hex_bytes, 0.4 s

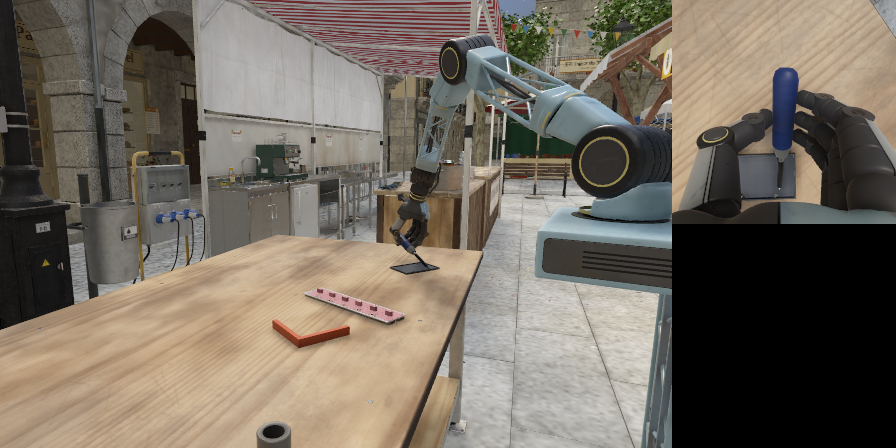R 261 339 1672, -17 92 36, 90 0 43, 25, tips 0 -26 175, 30 23 178, 0 23 178, -30 23 177. Base. Camera 1177, 0 16 99, 100 0 0

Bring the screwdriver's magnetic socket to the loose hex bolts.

7687F77B4800800800EE7800800800800800800800800800800800800800800800
